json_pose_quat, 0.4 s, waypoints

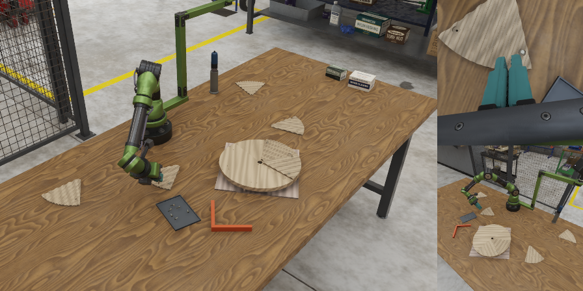R 286 -229 59, -15 65 -75, 87 44 20, 6. Camera 1272 -1065 1079, -53 63 -57, 76 65 2
{"arm": {"position": [0.286, -0.229, 0.059], "rotation": [0.241, -0.460, -0.814, -0.260], "gripper": 0.006}}

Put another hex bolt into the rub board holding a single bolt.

{"arm": {"position": [0.224, -0.211, 0.059], "rotation": [0.313, -0.539, -0.699, -0.350], "gripper": 0.004}}
